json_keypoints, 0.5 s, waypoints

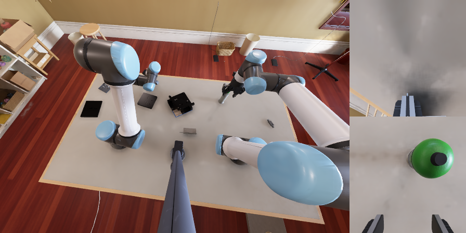R 401 -299 200, 0 0 -100, 0 -100 0, 58. L 602 349 35, 31 47 -83, -91 40 -11, 0. Camera -100 7 842, 42 5 -91, 12 -99 0
{"right": {"points": [401.5, -299.5, 320.0, 401.4, -259.8, 200.2, 401.2, -338.1, 199.8]}, "left": {"points": [565.1, 292.2, 133.7, 592.5, 353.2, 33.5, 610.9, 345.1, 35.7]}}

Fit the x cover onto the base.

{"right": {"points": [401.4, -299.7, 320.0, 401.3, -259.9, 200.2, 401.1, -338.2, 199.8]}, "left": {"points": [576.3, 282.2, 240.9, 591.4, 347.8, 141.0, 610.1, 340.5, 141.1]}}
